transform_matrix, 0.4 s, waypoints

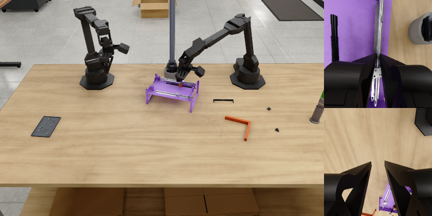R 336 -327 242, 5 -2 -100, -100 3 -5, 24. L 204 33 97, -28 -21 -94, -93 29 21, 6. Camera 1519 -42 956, -78 -1 -63, -1 100 -1
right matrix: -0.031 -0.998 0.047 0.336 -0.999 0.030 -0.021 -0.327 0.020 -0.047 -0.999 0.242; gripper: 0.024
left matrix: -0.225 -0.934 -0.279 0.204 -0.933 0.289 -0.214 0.033 0.280 0.212 -0.936 0.097; gripper: 0.006

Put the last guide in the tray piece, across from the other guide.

right matrix: -0.031 -0.998 0.047 0.336 -0.999 0.030 -0.021 -0.327 0.020 -0.048 -0.999 0.241
left matrix: -0.230 -0.935 -0.271 0.206 -0.933 0.290 -0.211 0.039 0.276 0.205 -0.939 0.095; gripper: 0.000
